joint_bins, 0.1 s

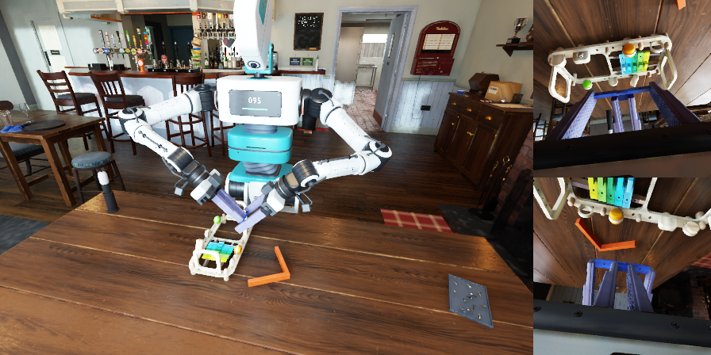R joints 80 38 -98 99 109 -40 137, 450 20 162, 0 70 -71, -100 -1 0, 17. L joints 54 43 -65 101 96 -59 -47, 450 35 154, 0 -71 -70, 100 0 0, 97. Torso joints 398. Base. Camera 1105 233 644, -88 -17 -45, -19 98 1

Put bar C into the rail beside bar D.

128 128 128 128 128 128 128 0 128 128 128 128 128 128 128 231 128 128 128 128
